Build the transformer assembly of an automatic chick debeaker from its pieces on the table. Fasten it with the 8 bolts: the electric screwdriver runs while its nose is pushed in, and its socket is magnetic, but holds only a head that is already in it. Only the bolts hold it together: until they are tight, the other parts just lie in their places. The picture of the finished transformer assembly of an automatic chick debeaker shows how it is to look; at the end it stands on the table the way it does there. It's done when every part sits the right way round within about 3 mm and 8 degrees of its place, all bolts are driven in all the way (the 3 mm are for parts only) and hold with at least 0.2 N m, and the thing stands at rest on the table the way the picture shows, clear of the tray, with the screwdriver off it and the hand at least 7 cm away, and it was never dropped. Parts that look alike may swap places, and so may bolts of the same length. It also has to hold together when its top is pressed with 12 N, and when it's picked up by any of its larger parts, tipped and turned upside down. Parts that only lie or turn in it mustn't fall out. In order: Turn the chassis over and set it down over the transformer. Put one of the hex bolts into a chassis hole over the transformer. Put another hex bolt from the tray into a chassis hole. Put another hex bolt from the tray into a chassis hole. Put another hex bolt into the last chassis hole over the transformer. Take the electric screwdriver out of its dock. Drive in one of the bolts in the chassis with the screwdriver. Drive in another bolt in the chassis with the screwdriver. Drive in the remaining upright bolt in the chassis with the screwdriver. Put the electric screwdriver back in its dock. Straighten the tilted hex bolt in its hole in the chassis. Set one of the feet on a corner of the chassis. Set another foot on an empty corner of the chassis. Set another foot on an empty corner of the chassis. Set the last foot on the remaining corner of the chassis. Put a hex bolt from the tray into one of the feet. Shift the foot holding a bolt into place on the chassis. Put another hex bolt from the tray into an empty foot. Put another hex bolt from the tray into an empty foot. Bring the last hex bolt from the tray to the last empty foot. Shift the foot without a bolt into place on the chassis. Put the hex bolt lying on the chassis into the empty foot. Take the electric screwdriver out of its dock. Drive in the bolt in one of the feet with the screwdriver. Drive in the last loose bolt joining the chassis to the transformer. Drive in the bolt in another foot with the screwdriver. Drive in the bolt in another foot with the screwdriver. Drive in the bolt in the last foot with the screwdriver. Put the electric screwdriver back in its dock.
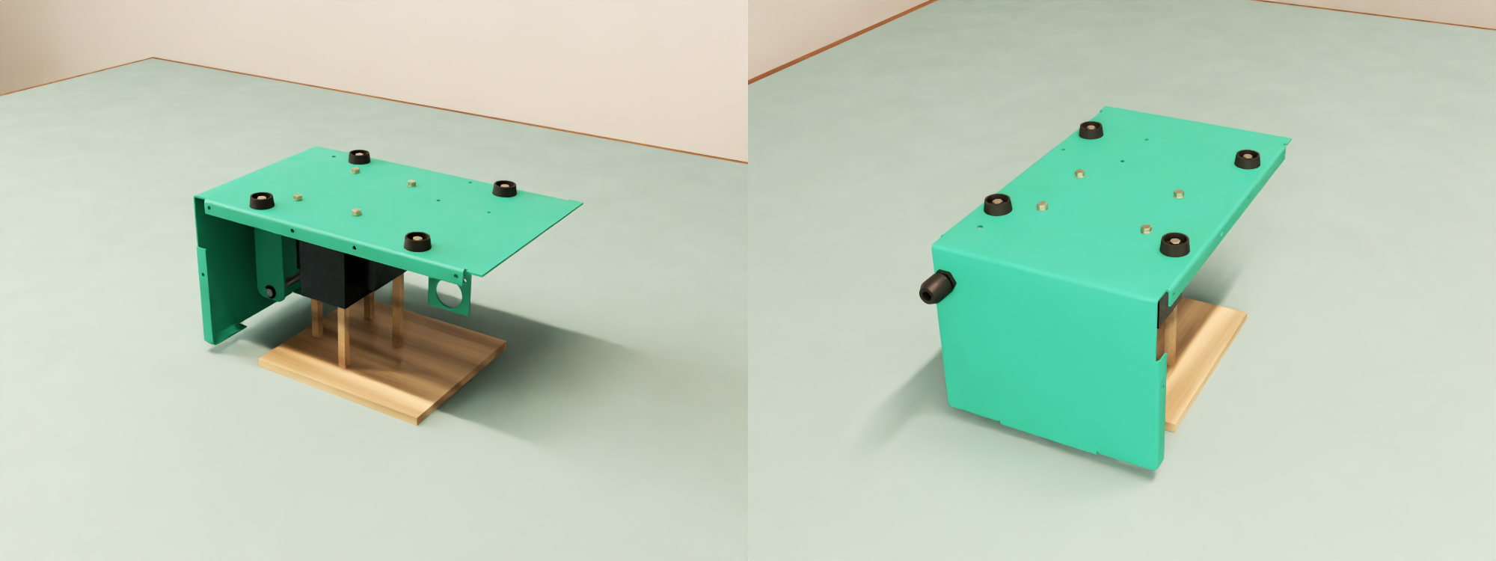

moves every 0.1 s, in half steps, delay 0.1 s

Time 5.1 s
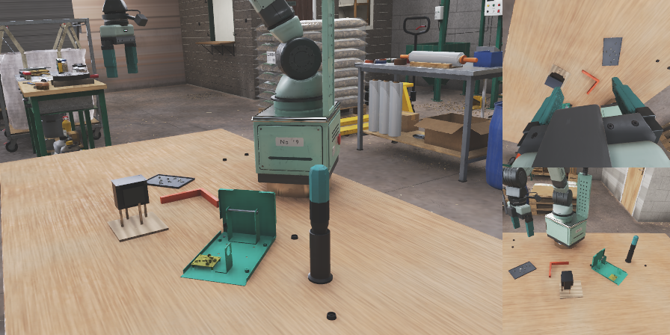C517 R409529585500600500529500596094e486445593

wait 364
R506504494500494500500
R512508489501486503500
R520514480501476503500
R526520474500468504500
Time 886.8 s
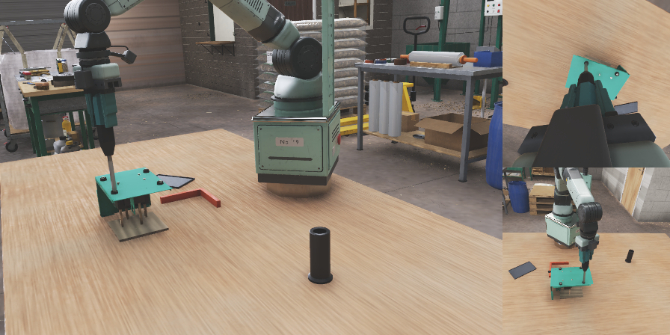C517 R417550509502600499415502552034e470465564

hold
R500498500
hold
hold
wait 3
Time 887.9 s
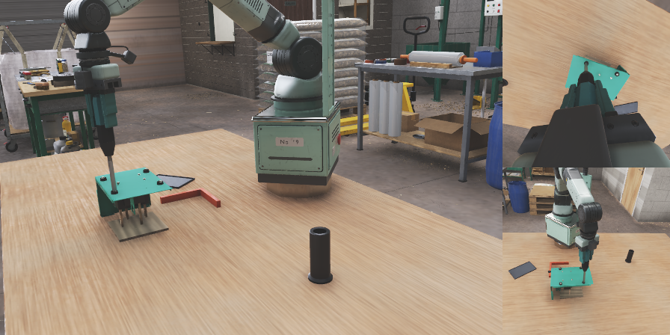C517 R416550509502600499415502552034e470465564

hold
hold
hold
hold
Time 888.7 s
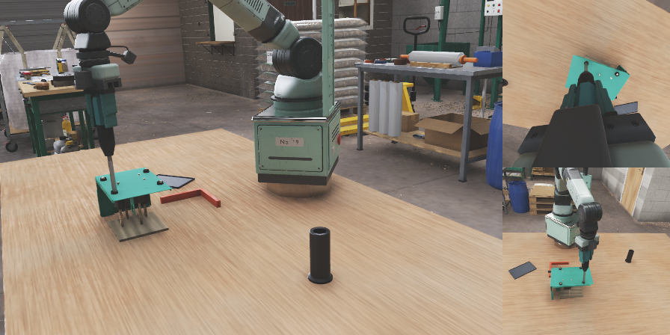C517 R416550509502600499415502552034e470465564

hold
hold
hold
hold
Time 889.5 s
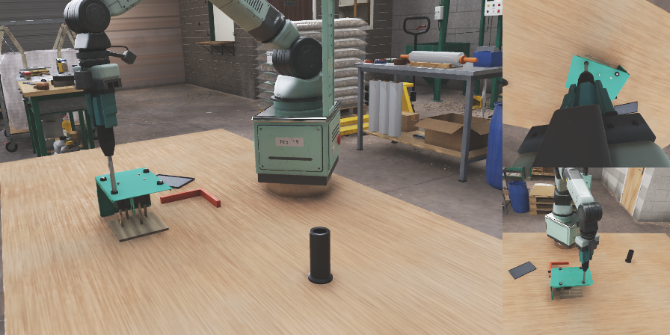C517 R416550509502600499415502552034e470465564

R501498498500500500500
R502498497502500501500
hold
R498496499502500501500
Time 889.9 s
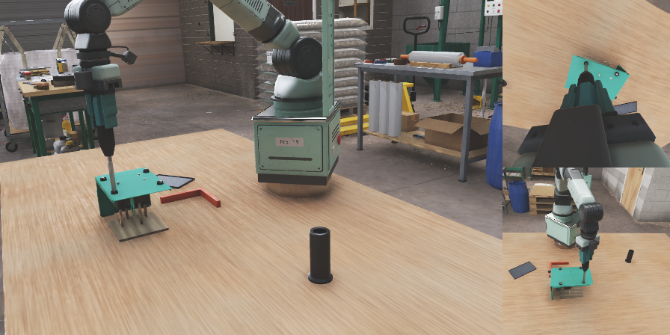C517 R417550509501600500415501552034e471465564

hold
hold
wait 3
Re506498494
hold
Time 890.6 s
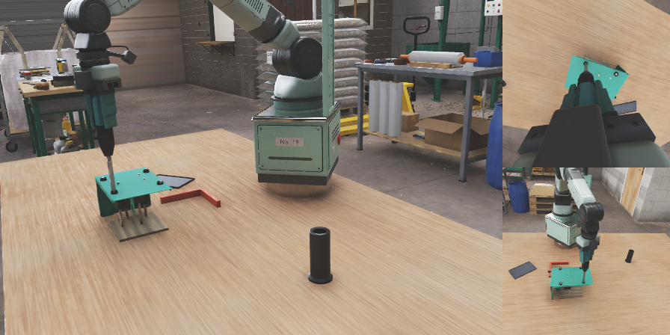C517 R416550509501600500415501552034e471465563

hold
hold
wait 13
R503498499501500503500
R504498498502500504500
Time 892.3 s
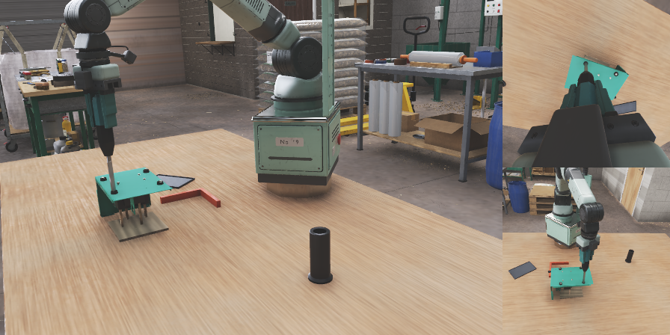C517 R416550509500600500415500552034e472465563

R504498498
R504498498
hold
hold
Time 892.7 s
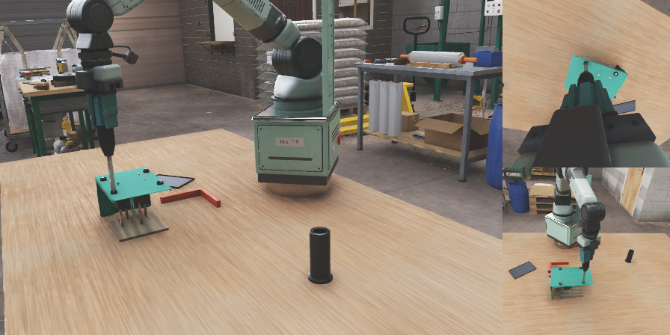C517 R417550508499600501415498552034e472464562

hold
R500500500
hold
R500502500
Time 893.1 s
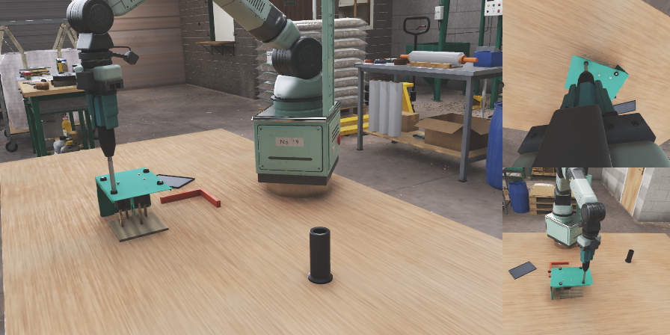C517 R417550508499600501415499552034e472464562

R500504500
hold
R500506500
hold
R500506500
hold
R500508500
hold
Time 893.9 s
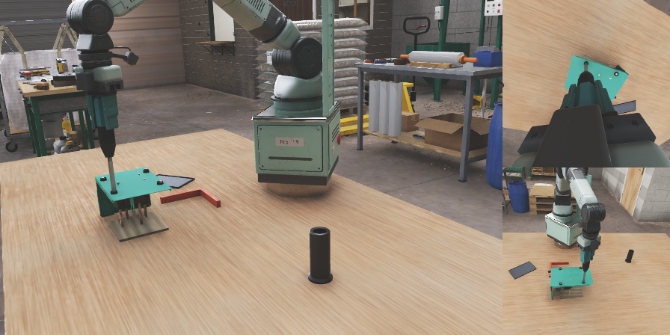C517 R417550508499600501415499552034e472465562

hold
hold
hold
hold
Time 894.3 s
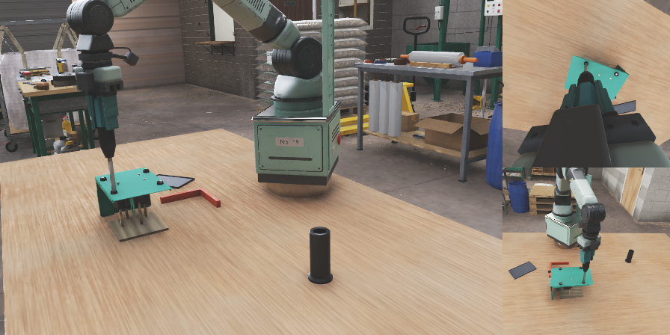C517 R417551508499600501415498552034e472465562

R500508500
hold
hold
hold
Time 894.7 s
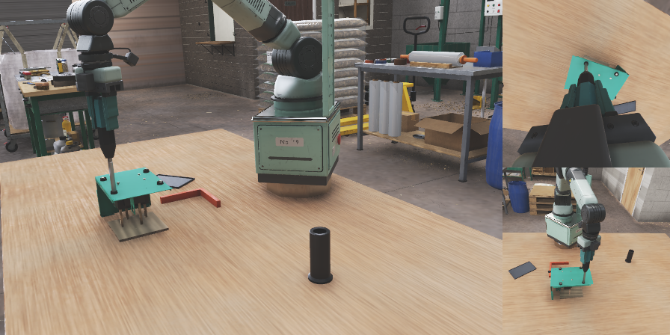C517 R417551508499600501415499552034e472465562

hold
hold
hold
hold
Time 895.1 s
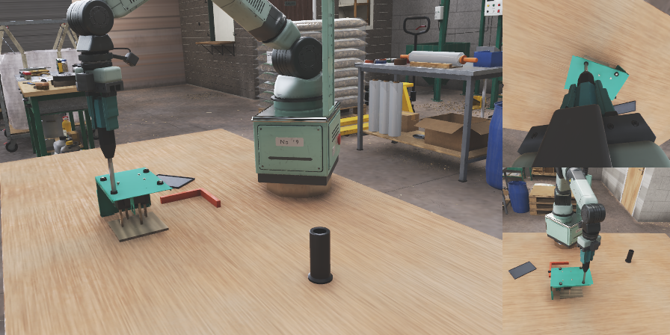C517 R417551508499600501415498552034e472465562

hold
R500508500
hold
hold
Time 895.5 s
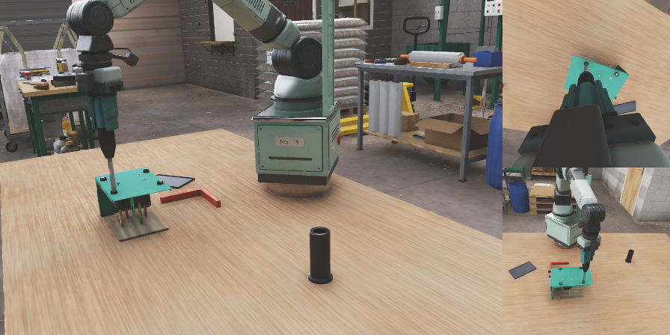C517 R417551508499600501415499552034e472465562

hold
hold
hold
hold
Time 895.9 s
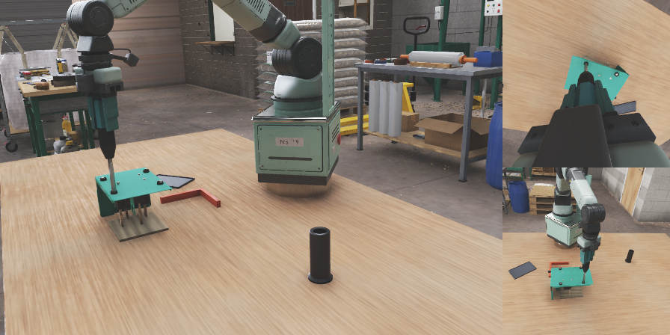C517 R417551508499600501415499552034e472465562

hold
R500508500
hold
hold
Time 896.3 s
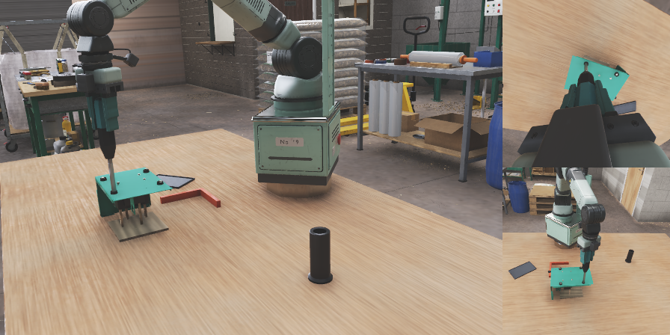C517 R417551508499600501415499552034e472465562

hold
hold
hold
hold
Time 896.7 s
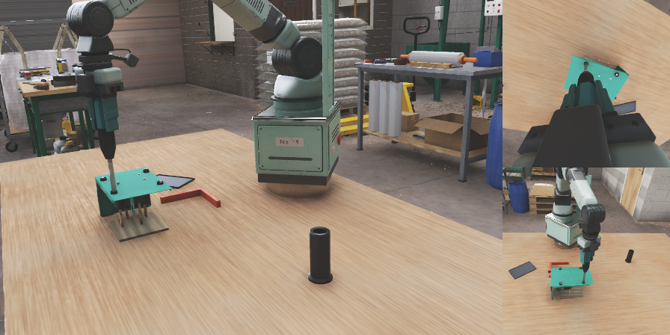C517 R417552508499600501414499551034e472465562

hold
hold
R502508501
hold
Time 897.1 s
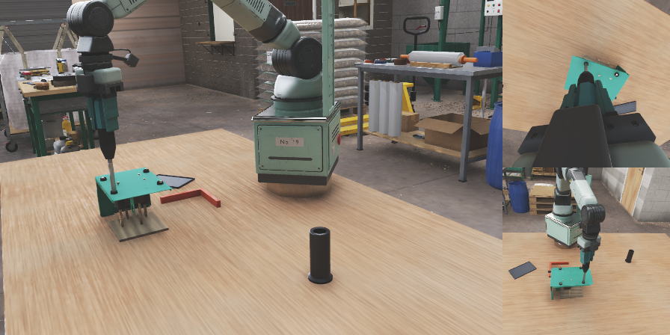C517 R417552508499600501415499552034e472465562

hold
hold
hold
hold
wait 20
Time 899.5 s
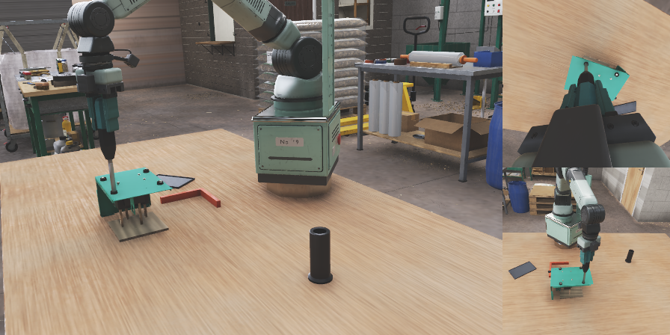C517 R417552508499600501415498552034e472465562

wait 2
R500502500
R500496500
R500484500
R500468500
R499454513500494500500
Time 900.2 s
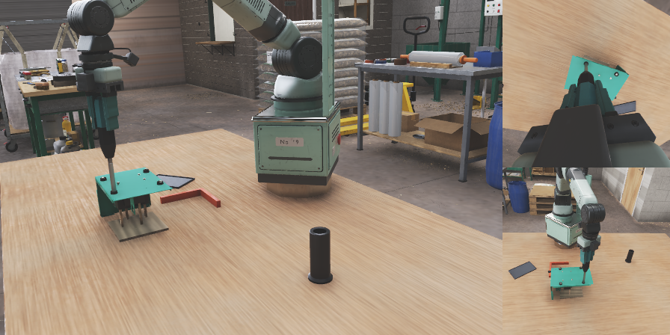C517 R417551508499600501415498552034e472464562

R495460535498482499500
R490474553499472497500
R489488562499468497500
R490494557500472500500
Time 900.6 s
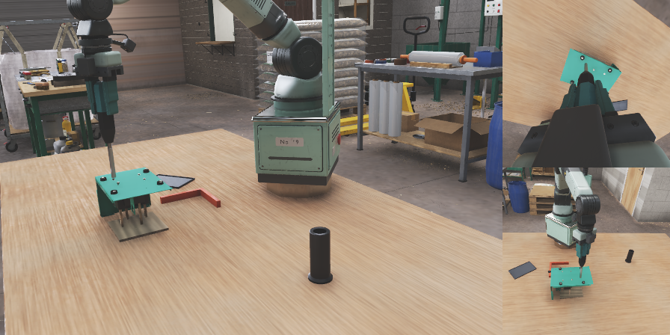C517 R416543516500600500408500539034e473459570

R492496542500480500500
R498498522501488498500
hold
hold
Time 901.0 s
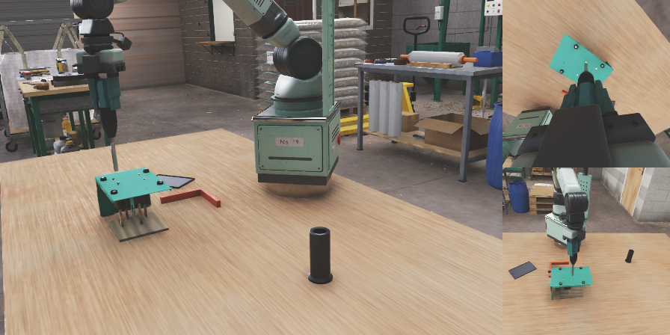C517 R415543524501600501403501526034e473458574

hold
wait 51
R500500500
R500504500
R499508502
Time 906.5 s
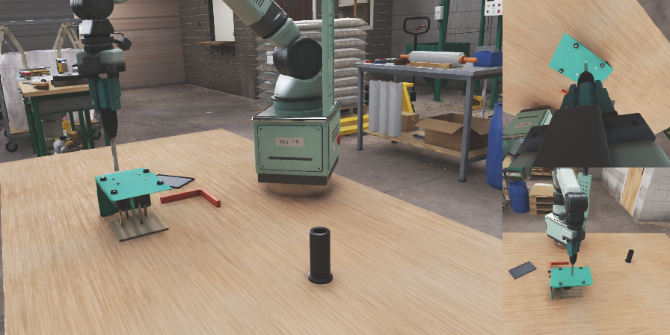C517 R415543524501600501404501526034e473458574

R497510501
R497510501
R500508500498500499500
R500508500
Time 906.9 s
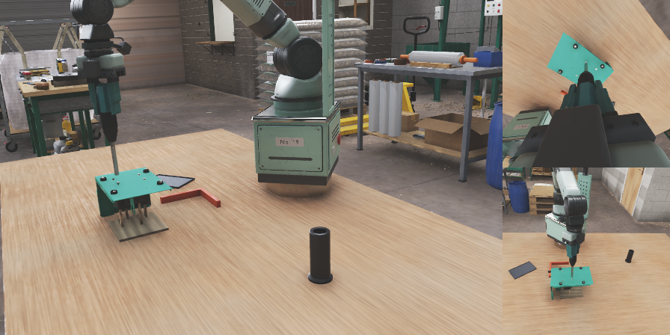C517 R414546524501600500404501526034e472459574

R498508499
R497508501
R499508502501500498500
R500508500
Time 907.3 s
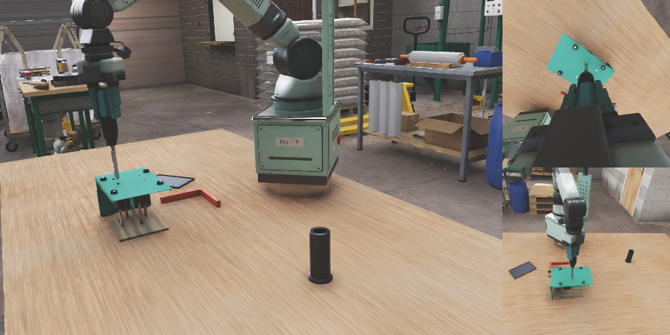C517 R414548524501600500404501526034e471460574

R500506500
R500504500
R500504500
R500504500
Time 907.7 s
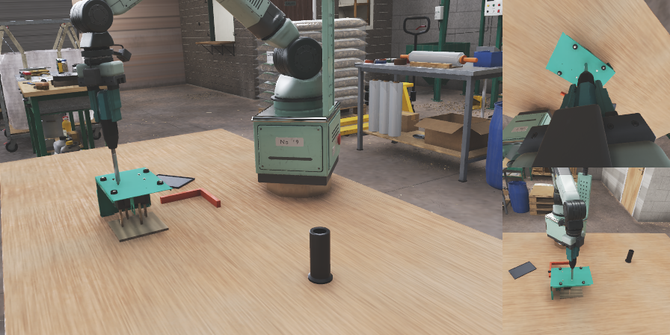C517 R414550524502600500404502526034e471461573

hold
R500500500
R500500500
R500502500
hold
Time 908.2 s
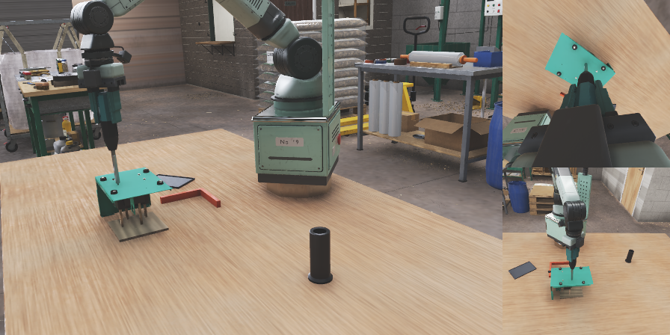C517 R414551524502600500404502526034e470461573

R502504501
hold
R500506500
hold
R500506500
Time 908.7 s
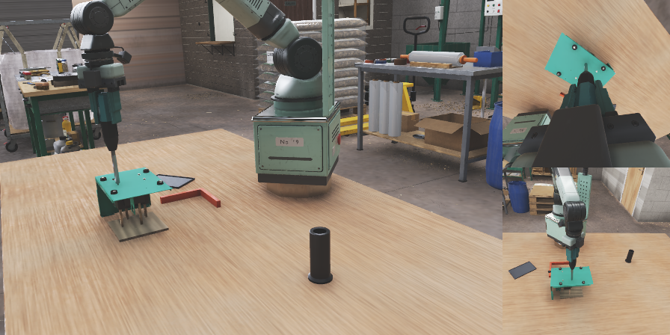C517 R414551524502600500404502526034e470461573

hold
R500506500
hold
R500506500
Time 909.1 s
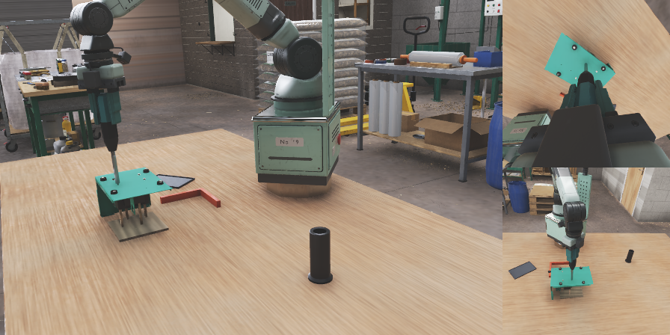C517 R414551524502600500404502526034e470461573

hold
hold
R500506500
hold
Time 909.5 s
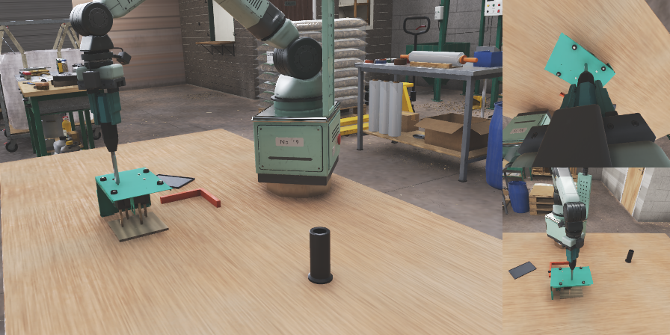C517 R414551524502600500404502526034e470461573

hold
R500506500
hold
hold
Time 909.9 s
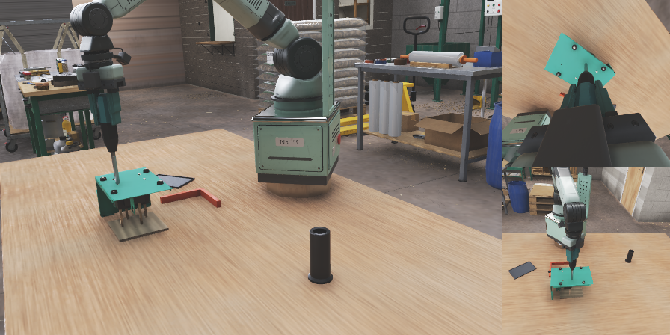C517 R414552524502600500404502526034e470462573

hold
hold
R500506500
hold
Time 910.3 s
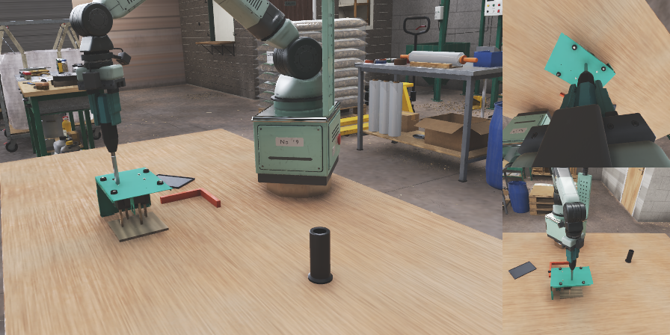C517 R414552524502600501404502526034e470462573

hold
hold
R500506500
hold
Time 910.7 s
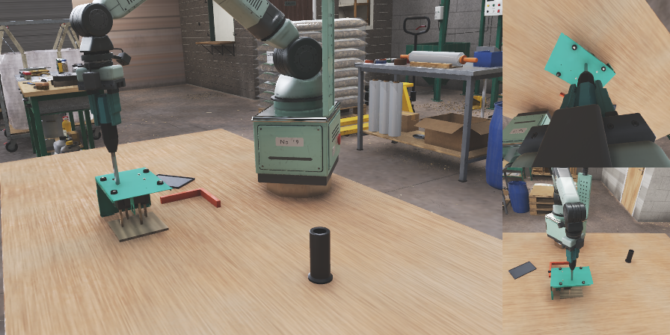C517 R414552524502600501404502526034e470462573

hold
hold
R500506500
hold
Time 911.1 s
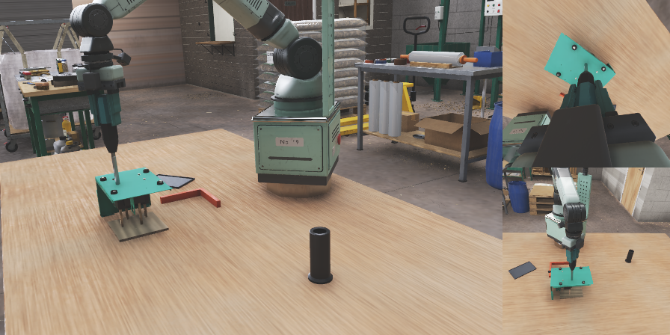C517 R414552524502600501404502526034e470462573

hold
hold
hold
R500506500
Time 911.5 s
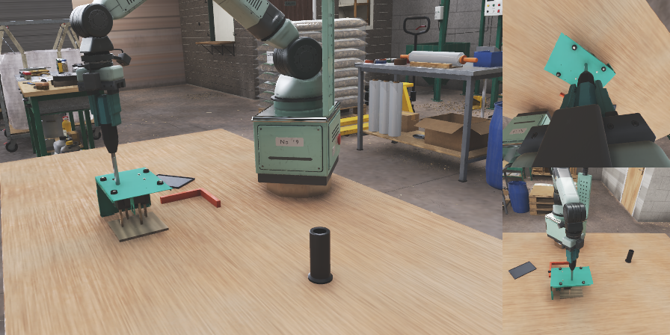C517 R414552524502600501404502526034e470462573

hold
hold
hold
hold
